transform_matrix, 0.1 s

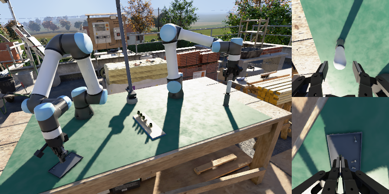R 584 -530 70, -1 0 -100, -79 -62 0, 2. L 411 686 232, 0 1 -100, -17 -98 -1, 56. Camera 1313 -317 676, -85 29 -43, 35 94 -5
right matrix: 0.617 -0.787 -0.005 0.584 -0.787 -0.617 0.001 -0.530 -0.004 0.003 -1.000 0.070; gripper: 0.002
left matrix: 0.985 -0.173 -0.004 0.411 -0.173 -0.985 0.007 0.686 -0.005 -0.006 -1.000 0.232; gripper: 0.056

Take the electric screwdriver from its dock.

right gripper: 0.000
left matrix: 0.985 -0.173 0.000 0.412 -0.173 -0.985 0.009 0.686 -0.002 -0.009 -1.000 0.212
